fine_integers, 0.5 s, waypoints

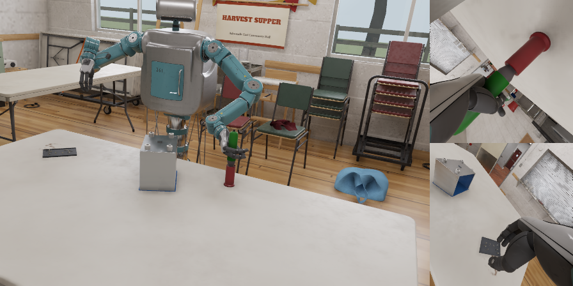R 434 -260 1047, 0 1 -100, 94 35 1, 36, tips 15 21 125, 21 72 125, 4 73 125. L 487 599 912, -3 99 -14, -98 0 19, 0, tips 17 -62 116, 20 -68 124, 5 -38 120. Base. Camera 1881 1075 1459, -86 -38 -33, -42 90 7
43352,-26032,104748,-17953,-25780,-104,3630,1544,2129,12456,2087,7249,12544,398,7271,12548,48657,59859,91224,-12292,14503,12849,0,1746,-6234,11595,2047,-6751,12381,500,-3805,11969,0,0,0

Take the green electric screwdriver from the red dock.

43347,-26041,104720,-17955,-25784,-119,3645,1558,2116,12455,2084,7254,12541,401,7277,12544,48624,59870,96020,-12290,14477,12847,0,1967,-7825,10625,2031,-5226,11924,499,-3423,11731,48,6,1
